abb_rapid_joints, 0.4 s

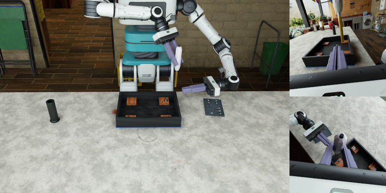R joints 103 7 -95 108 -115 64 -112, 446 145 252, 47 42 -78, 66 -75 0, 28. L joints 20 45 -28 70 136 -78 78, 459 189 99, 10 -99 -10, -99 -11 0, 2. Torso joints 353. Base. Camera 1538 -31 781, -83 1 -56, 1 100 0
T_ROB_R: MoveAbsJ [103.2,7.2,-95.1,107.6,-114.5,64.4,-111.8], vmax, fine, tool0;
T_ROB_R: g_MoveTo 28.1;
T_ROB_L: MoveAbsJ [19.6,44.5,-27.6,70.5,136.2,-78.4,77.6], vmax, fine, tool0;
T_ROB_L: g_MoveTo 1.9;
Set_torso [353.1];
Set_base [0.0,0.0,0.0];

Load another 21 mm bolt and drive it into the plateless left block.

T_ROB_R: MoveAbsJ [103.1,5.9,-92.7,99.8,-108.0,58.3,-128.4], vmax, fine, tool0;
T_ROB_R: g_MoveTo 0.2;
T_ROB_L: g_MoveTo 0.0;
